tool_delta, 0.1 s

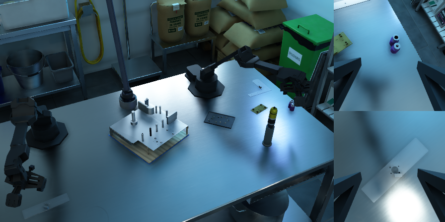R -543 1178 988, 8 93 36, 98 -1 -20, 66. L 624 1138 1552, 14 83 54, 99 -12 -8, 66. Camera 1308, -1 63 78, 100 1 0

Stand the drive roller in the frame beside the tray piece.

R500500500500500500499 L506510541508508500500
